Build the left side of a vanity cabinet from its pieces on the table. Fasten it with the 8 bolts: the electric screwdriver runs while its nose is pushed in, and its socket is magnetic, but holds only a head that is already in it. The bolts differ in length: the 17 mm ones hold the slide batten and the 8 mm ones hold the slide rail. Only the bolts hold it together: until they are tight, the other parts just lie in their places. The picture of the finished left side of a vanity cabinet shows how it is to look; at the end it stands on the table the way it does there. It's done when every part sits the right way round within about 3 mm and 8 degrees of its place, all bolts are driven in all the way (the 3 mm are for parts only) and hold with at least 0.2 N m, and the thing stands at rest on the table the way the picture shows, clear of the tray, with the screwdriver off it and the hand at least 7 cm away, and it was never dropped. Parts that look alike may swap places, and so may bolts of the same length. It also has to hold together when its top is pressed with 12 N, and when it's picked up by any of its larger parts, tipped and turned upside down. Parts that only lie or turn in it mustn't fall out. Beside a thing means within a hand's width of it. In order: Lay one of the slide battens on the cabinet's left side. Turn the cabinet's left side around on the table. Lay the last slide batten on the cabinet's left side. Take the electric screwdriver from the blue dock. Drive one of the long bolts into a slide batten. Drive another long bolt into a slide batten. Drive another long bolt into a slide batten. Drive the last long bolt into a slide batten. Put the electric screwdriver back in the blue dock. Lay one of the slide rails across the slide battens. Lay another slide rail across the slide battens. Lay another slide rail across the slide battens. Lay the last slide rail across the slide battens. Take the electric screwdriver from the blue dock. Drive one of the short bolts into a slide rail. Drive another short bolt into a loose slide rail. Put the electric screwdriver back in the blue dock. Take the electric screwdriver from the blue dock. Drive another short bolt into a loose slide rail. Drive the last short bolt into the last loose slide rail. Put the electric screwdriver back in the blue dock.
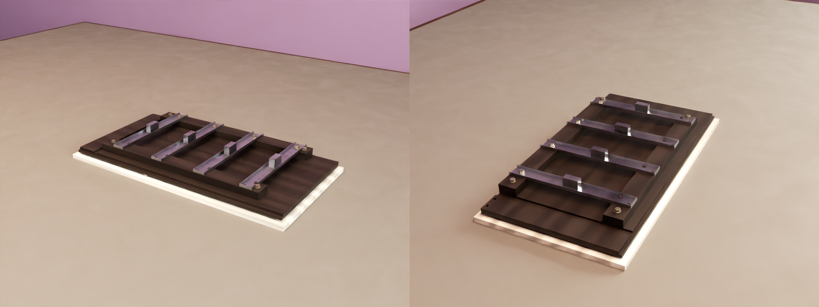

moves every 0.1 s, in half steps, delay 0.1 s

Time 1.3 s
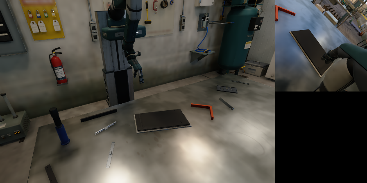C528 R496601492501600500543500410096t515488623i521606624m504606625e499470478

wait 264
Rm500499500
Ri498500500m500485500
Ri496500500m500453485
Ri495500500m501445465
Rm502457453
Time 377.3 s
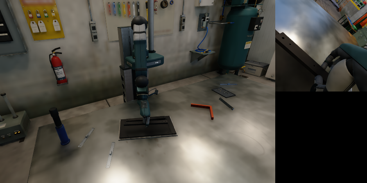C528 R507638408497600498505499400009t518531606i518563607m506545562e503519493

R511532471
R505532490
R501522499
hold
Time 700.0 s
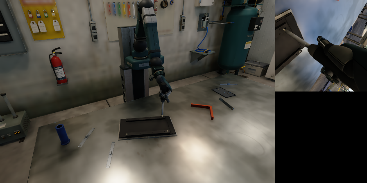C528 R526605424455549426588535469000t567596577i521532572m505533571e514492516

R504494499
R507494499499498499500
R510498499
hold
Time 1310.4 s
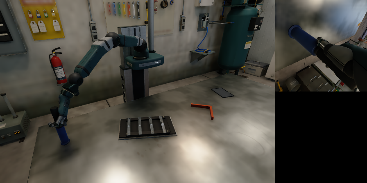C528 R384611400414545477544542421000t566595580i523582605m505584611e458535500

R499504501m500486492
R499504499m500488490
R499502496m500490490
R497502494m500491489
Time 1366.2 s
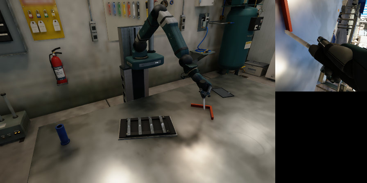C528 R576604419474567430596514478000t566596578i522535575m505532570e532500514

R409490461497510508500
R406490467497510508500
R405492468497510508500
R403494470495510510500
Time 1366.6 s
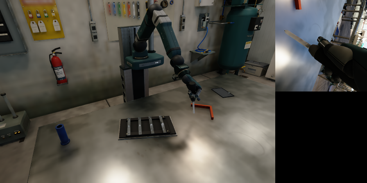C528 R557603412466563430594519471000t566596578i522535575m505533570e525499512

R403492473495510510500
R400494475497510508500
R399494477497510508500
R400494481498510510500
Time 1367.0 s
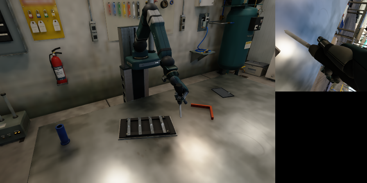C528 R539602407458559431591523465000t566596578i522535575m505532570e517498510

R403492487498510510500
R401492491498510510500
R400492492498510510500
R398490494498510510500
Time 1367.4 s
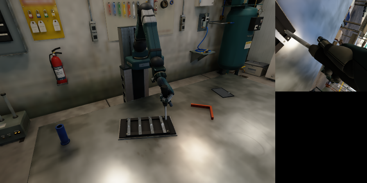C528 R516600405448554433586530458000t566596578i522535575m505532570e510497510

R397490498498510510500
R399492504500510508500
R409498508500510508500
R439514508
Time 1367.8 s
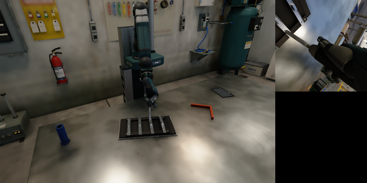C528 R498599405441550436581534452000t566596578i522535575m505532570e503496511

R470526503500504503500
R490522501
hold
hold
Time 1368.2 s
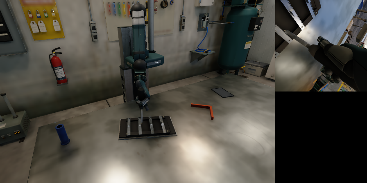C528 R492603406439548437579536450000t566596578i522535575m505532570e501498509

hold
hold
hold
hold
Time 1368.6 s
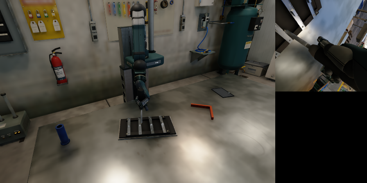C528 R491603406439548437579536450000t566596578i522535575m505532570e501498509

hold
hold
hold
hold
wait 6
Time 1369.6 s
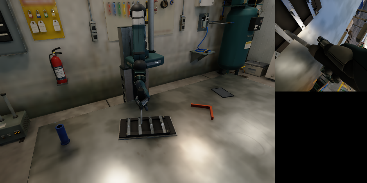C528 R491603406439548437579536450000t566596578i522535575m505532570e501498509

hold
hold
hold
hold
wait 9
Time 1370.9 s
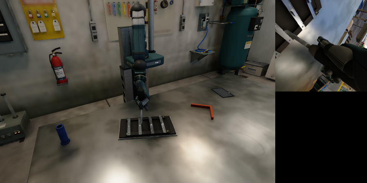C528 R491603406439548437579536450000t566596578i522535575m505532570e501498509

hold
hold
hold
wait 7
R500500497
